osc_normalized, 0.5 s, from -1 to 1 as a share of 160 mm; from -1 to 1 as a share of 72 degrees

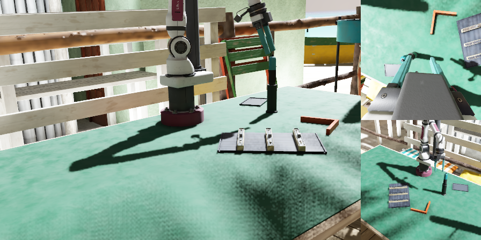R 194 286 261, 25 19 -95, 37 -92 -9, 50. Camera 1165 -850 396, -78 56 -26, 60 80 -5

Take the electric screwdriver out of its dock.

[-0.251, 0.192, -0.133, -0.039, -0.072, 0.332, -0.25]
